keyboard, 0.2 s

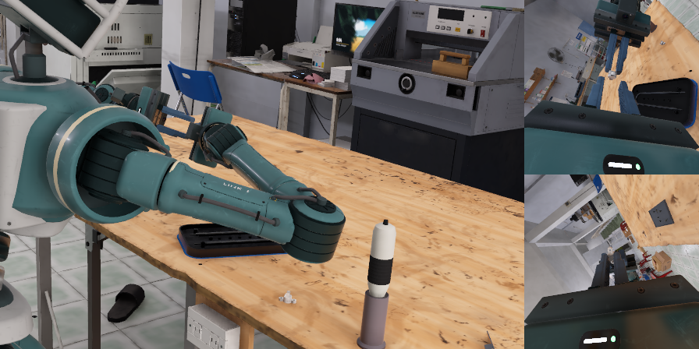R -112 340 1447, -33 12 94, -26 94 -21, 9. L -143 340 1485, 89 14 -45, -25 94 -22, 27. Base. Camera 592, 2 28 96, 100 -6 0

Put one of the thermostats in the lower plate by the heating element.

R> x9 L> a8 r1 w4
